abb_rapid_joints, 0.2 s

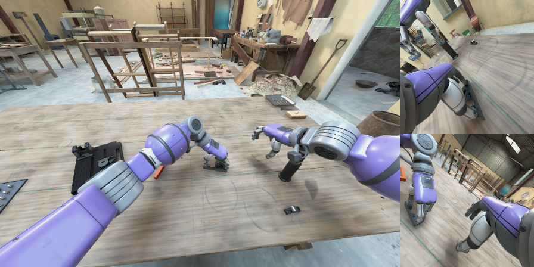R joints 54 74 -33 122 46 -45 36, 520 -274 144, 26 5 -97, 93 25 26, 70, tips 15 4 125, 24 89 125, 6 89 126, -10 40 66. L joints 87 0 -58 51 82 -76 -70, 527 -109 24, -2 -4 -100, 28 96 -5, 47, tips 15 -4 124, 15 -89 125, 7 -43 74, -10 -40 66. Torso joints 387. Base. Head -5 41. Camera 184 -7 515, 75 -7 -65, -9 -100 0
T_ROB_R: MoveAbsJ [54.2,74.2,-33.3,121.9,46.3,-45.1,35.6], vmax, fine, tool0;
T_ROB_R: g_MoveTo 69.6;
T_ROB_R: Set_thumb [15.1,4.3,124.5];
T_ROB_R: Set_index [24.0,89.1,125.3];
T_ROB_R: Set_middle [6.3,88.8,125.6];
T_ROB_R: Set_ring [-9.9,40.5,66.1];
T_ROB_L: MoveAbsJ [86.6,0.2,-57.6,51.4,82.2,-75.5,-70.0], vmax, fine, tool0;
T_ROB_L: g_MoveTo 46.6;
T_ROB_L: Set_thumb [14.8,-4.4,124.4];
T_ROB_L: Set_index [15.0,-88.8,125.4];
T_ROB_L: Set_middle [6.5,-43.2,74.0];
T_ROB_L: Set_ring [-10.2,-40.4,66.2];
Set_torso [387.0];
Set_base [0.0,0.0,0.0];
Set_head [-4.9,40.8];

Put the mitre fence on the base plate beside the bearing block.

T_ROB_R: g_MoveTo 70.1;
T_ROB_R: Set_thumb [15.1,4.1,124.5];
T_ROB_R: Set_index [23.2,89.5,125.3];
T_ROB_R: Set_middle [6.3,89.0,125.6];
T_ROB_R: Set_ring [-9.9,40.7,65.5];
T_ROB_L: g_MoveTo 40.4;
T_ROB_L: Set_thumb [14.8,-9.5,124.4];
T_ROB_L: Set_index [15.0,-86.7,125.4];
T_ROB_L: Set_middle [6.6,-43.2,74.1];
T_ROB_L: Set_ring [-10.2,-40.4,66.3];
Set_base [-0.1,-0.1,0.0];
